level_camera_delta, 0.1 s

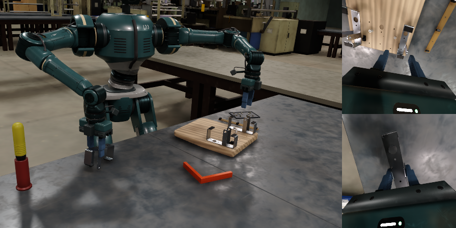R -237 524 1061, 1 100 0, 89 -1 -46, 36. L 367 425 1418, -5 100 -1, 57 4 82, 54. Base. Camera 1353, 2 33 94, 100 -5 0

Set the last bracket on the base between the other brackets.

R512475509507500489490 L464482483494492515500 B500500500
